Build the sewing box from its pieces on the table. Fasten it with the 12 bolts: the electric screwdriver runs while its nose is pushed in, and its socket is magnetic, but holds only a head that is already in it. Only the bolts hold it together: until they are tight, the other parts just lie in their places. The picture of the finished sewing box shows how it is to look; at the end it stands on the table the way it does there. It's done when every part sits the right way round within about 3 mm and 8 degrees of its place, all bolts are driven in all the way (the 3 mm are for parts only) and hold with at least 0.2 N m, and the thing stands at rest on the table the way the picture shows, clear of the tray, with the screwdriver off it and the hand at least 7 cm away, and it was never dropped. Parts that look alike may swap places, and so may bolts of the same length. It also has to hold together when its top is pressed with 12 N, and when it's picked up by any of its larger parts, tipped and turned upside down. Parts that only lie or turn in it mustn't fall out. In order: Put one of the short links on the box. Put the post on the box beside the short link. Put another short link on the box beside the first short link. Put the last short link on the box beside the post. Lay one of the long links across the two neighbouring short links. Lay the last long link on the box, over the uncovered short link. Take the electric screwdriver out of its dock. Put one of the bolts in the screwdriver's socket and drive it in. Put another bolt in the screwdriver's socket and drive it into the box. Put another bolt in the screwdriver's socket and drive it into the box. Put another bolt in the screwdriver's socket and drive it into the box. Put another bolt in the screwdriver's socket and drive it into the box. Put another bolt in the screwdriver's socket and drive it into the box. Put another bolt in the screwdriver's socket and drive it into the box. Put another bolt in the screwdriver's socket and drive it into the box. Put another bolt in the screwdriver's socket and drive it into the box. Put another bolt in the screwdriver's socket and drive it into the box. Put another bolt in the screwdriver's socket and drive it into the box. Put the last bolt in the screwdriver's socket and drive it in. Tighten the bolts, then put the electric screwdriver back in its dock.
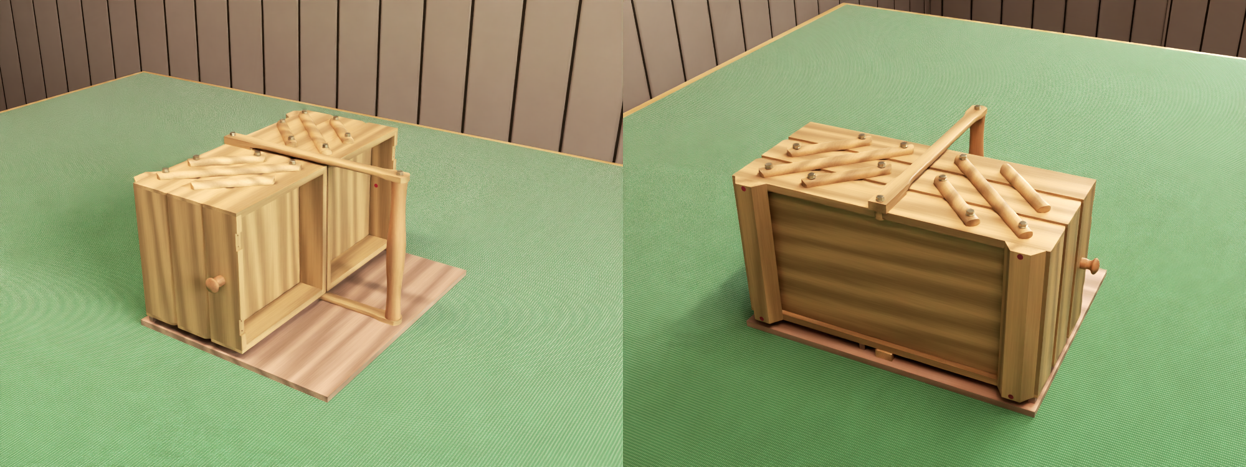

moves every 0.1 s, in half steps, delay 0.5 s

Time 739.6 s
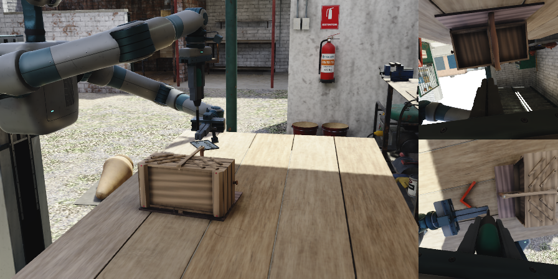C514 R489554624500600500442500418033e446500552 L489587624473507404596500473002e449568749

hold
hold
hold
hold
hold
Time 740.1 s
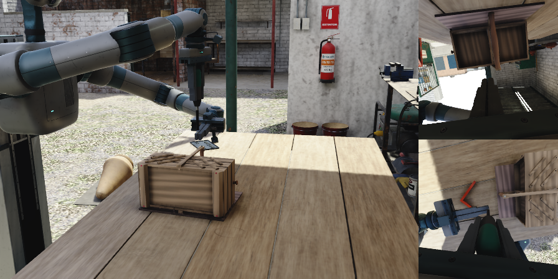C514 R489554624500600500443500418033e446500552 L489587624473507404596500473002e449568749

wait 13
R498498499
R498504499
R499510497
R497514496
R497514496
R496514498
R496516498
R496518498
R495516496
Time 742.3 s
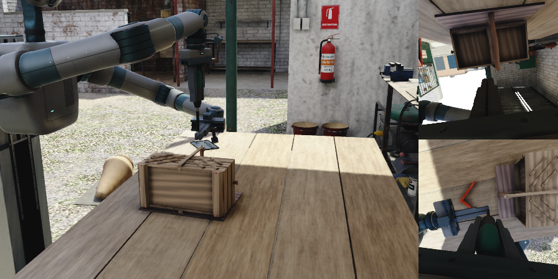C514 R490556624500600500443500418033e447501552 L489587624473507404596500473002e449568749

R497512496
R498510499
hold
R497506501
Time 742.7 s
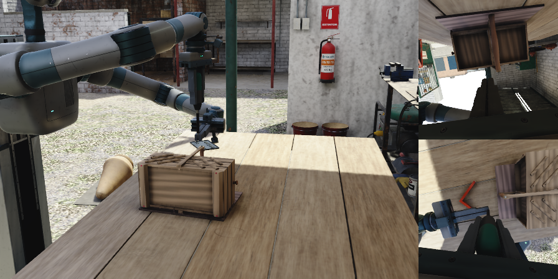C514 R489557624500600500443500418033e447502551 L489588624473508404596500473001e449567749

hold
R494504499
R495502497
R496498498
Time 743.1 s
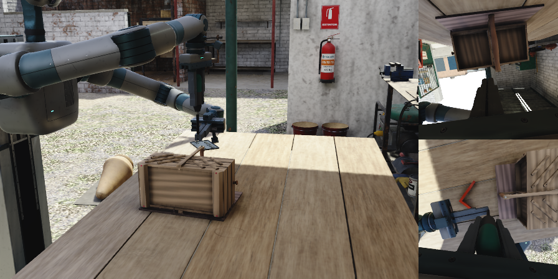C514 R489558624500600500443500418033e447503551 L489588624473508404596500473002e449567749

R498492499
R498490499
R498492499
hold
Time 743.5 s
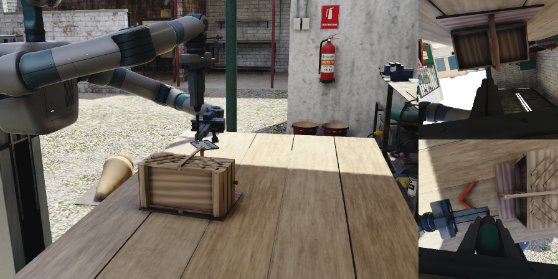C514 R489558624500600500443500418033e447503551 L489588624473508404596500473002e449567749

R496498498
hold
hold
hold
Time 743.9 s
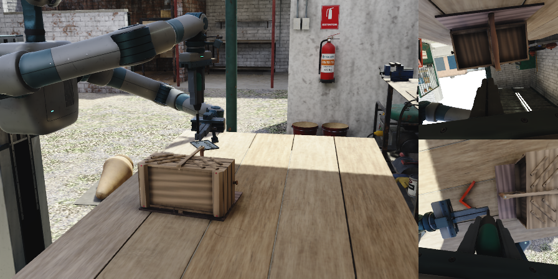C514 R489557624500600500443500418033e447502551 L489587624473507404596500473002e449567749

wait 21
L498496499500500500515
L498496499500500500507
hold
R496494498 L498500504
R496490498 L500500509
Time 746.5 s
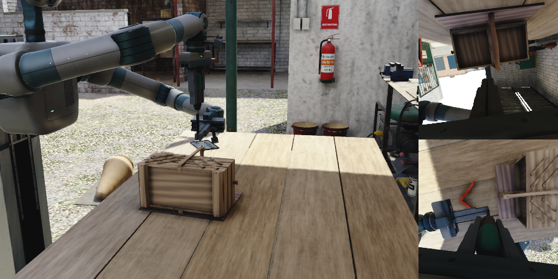C514 R489557624500600500443500418033e447502551 L489587624473507404596500473002e449568749

R496480489 L505500522
R493468474 L508500535
R487466445 L508504553505500494500
R481476415 L507510568514500485500e489464532
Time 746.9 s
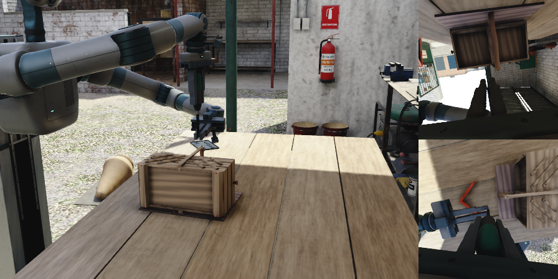C514 R489557624500600500443500418033e447502551 L489587624473507404596500473009e449567749

R475490390 L507520590524502474500
R473498376 L508526608533504465500
R471500372 L510532627538508458500
R471500372 L511532639542510456500
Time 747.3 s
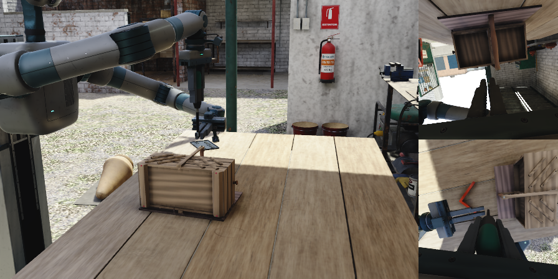C514 R489554621500600500443500418033e446500548 L491587629473507404596500473007e447567751

R472498375 L510534645543514457500
R472498375 L511532647545516457500e473436542
R473498373e447508403 L511534647544518459500
R472498371 L512532648544520459500
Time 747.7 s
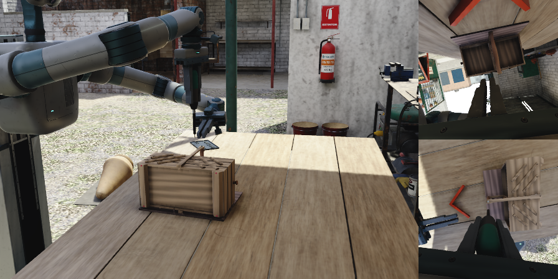C514 R485553603501600501443501418033e441501531 L492591645475526407595488471007e443557760

R471500372 L512534650546522460500
R471500377 L512532650545524462500
R476510399 L512532650546526465500
R481520429 L512530650548526465500
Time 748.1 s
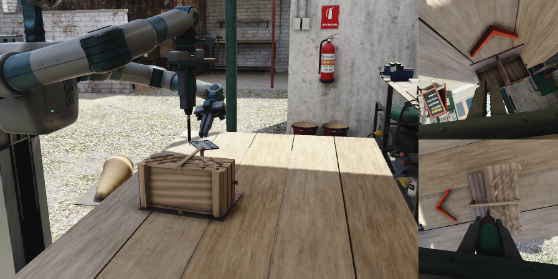C514 R481553583501600501443501418033e434503514 L494597669478553418587474459007e438547768

R488522461 L510530649547528467500
L511528652548530470500
L512528650549530473500
L513526653551532473500
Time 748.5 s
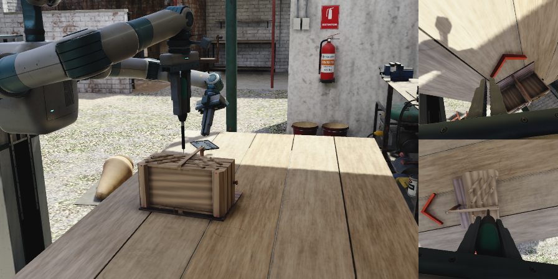C514 R477554563500600501443501418033e423505499 L497603693482575436575468442007e432540773

L513528651550532475500
L513528651551532478500
L511544637546530482500
L509566615540526486500
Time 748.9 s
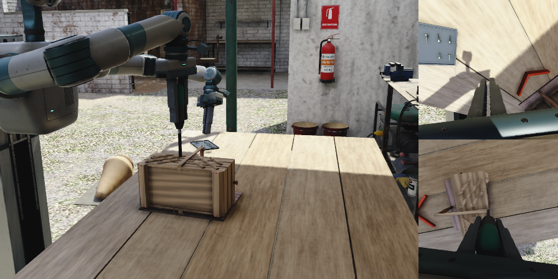C514 R476557559500600500443500418033e421508496 L499609721489593464557476421007e428536776

L504580580527518491500
L501580545516510494500
L500558518
L498532504
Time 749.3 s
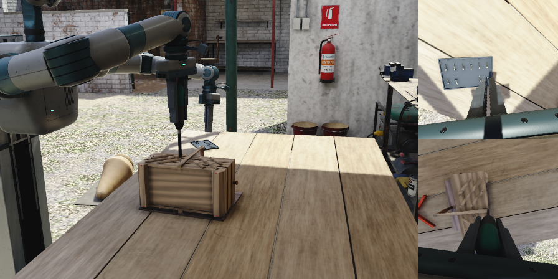C514 R476557558500600500443500418033e421508496 L501613742496599487542490410007e424534778

hold
hold
hold
hold
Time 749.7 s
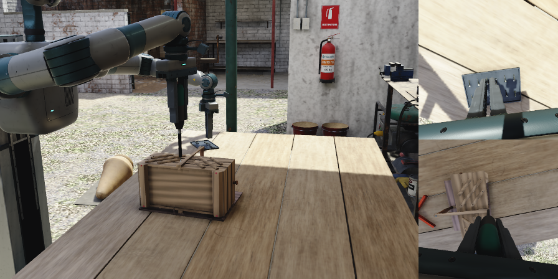C514 R476557559500600500443500418033e421508496 L502625752499600499534500406007e424537778

hold
hold
hold
hold
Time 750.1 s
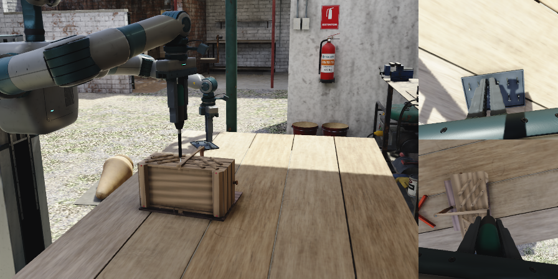C514 R476557559500600500443500418033e421508496 L502627752499600500534500406007e424537778

hold
hold
hold
hold
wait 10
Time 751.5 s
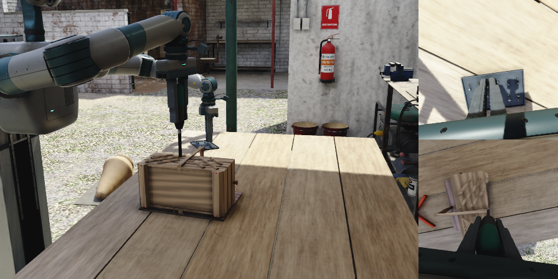C514 R476557559500600500443500418033e421508496 L502627752499600500534500406007e424537778

hold
hold
hold
hold
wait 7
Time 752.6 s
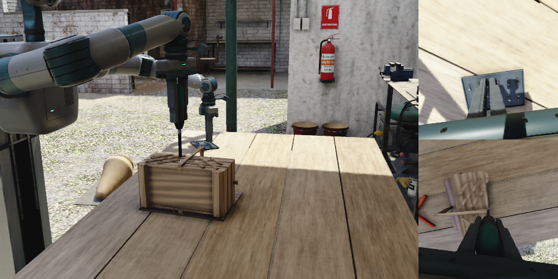C514 R476557559500600500443500418033e421508496 L502627752499600500534500406007e424537778

hold
hold
hold
hold
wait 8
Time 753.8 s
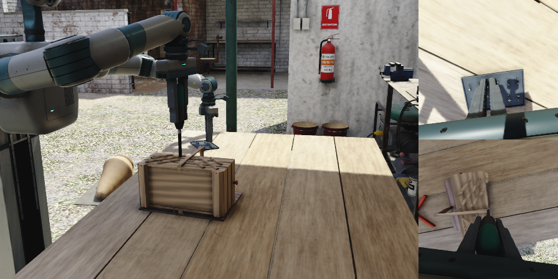C514 R476557559500600500443500418033e421508496 L502627752499600500534500406007e424537778

hold
R496500500 L497504501
R495502502 L499510502502500501500e512500494
R492504503e502502501 L499516502
R492504503 L500514500
R492502503 L498510499
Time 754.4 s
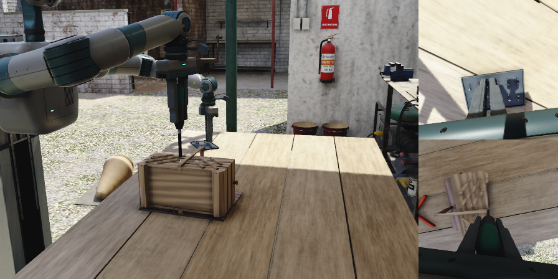C514 R476557559500600500443500418033e421508496 L502627752499600500534500406007e424537778

hold
hold
hold
hold
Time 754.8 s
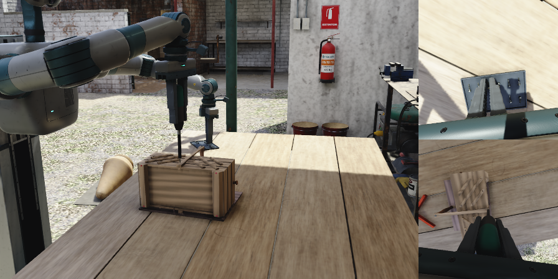C514 R476558559500600500443500418033e421508496 L502630753499600500534501406007e425537778

hold
hold
hold
hold
hold
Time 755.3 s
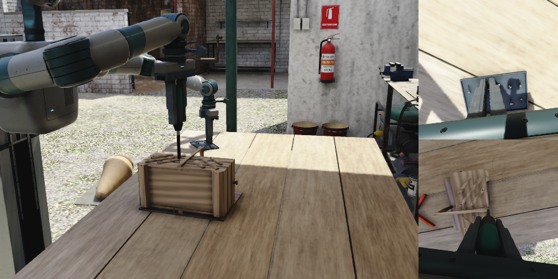C514 R475559559500600500443500418033e421508496 L502630753499600500534501406007e425537777

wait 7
R497502496
R497504496
R496506498
R498506499
R498506499
hold
R498502499
hold
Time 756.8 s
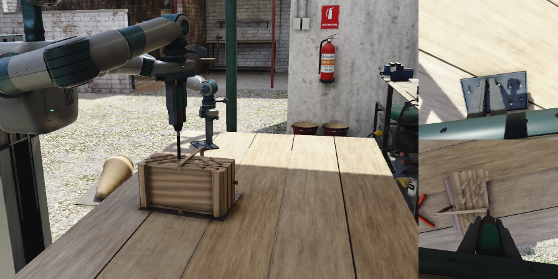C514 R475560559500600500443500418033e421508495 L502630753499600501534501406007e425537777

hold
hold
hold
hold
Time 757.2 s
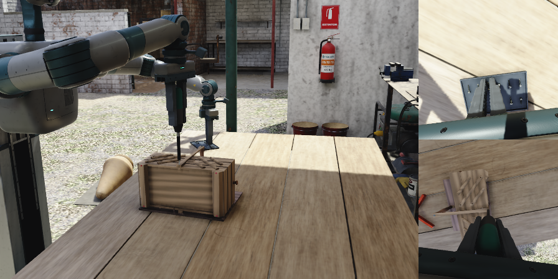C514 R475560559500600500443500418033e421509495 L502630753499600501534501406007e425537777

hold
hold
hold
hold
hold
Re510544503
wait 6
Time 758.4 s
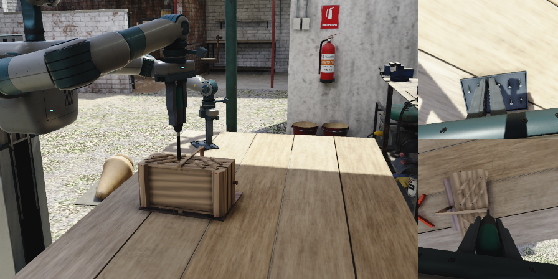C514 R475560559500600500443500418033e422512496 L502630753499600500534501406007e425537777

hold
hold
hold
hold
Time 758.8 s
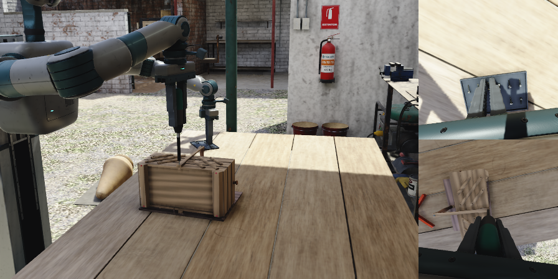C514 R475560559500600500443500418033e422514496 L502630753499600500534501406007e425537777

R496500498
R496502498
R496504498
R496504498
R496504498
R498504499
hold
R498502499
R496504498
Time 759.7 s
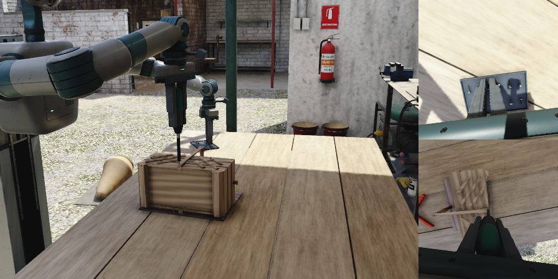C514 R475561559500600500443500418033e422514496 L502630753499600500534501406007e425537777

hold
R496502498
hold
hold
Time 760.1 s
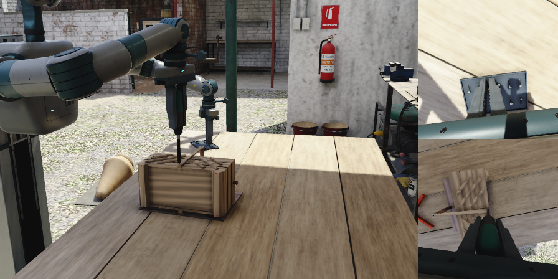C514 R475562559500600500443500418033e422515496 L502630753499600500534501406007e425537777

hold
hold
hold
hold
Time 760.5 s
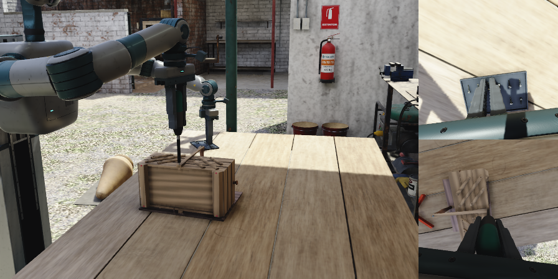C514 R475562559500600500443501418033e422515495 L502630753499600500534501406007e425537777

hold
Re510530507
hold
hold
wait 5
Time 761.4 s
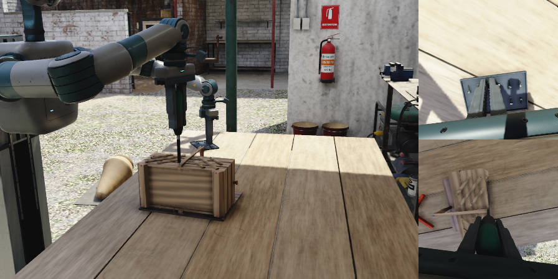C514 R475562559500600500443500418033e423518496 L502630753499600500534501406007e425537777

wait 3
R497504496
hold
R497506496
hold
hold
R498504499
hold
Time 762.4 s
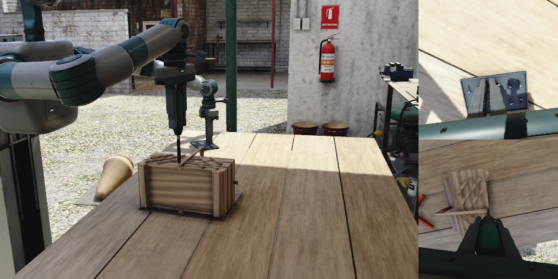C514 R475562559500600500443500418033e423518496 L502630753499600500534501406007e425537777

hold
hold
hold
R496506498
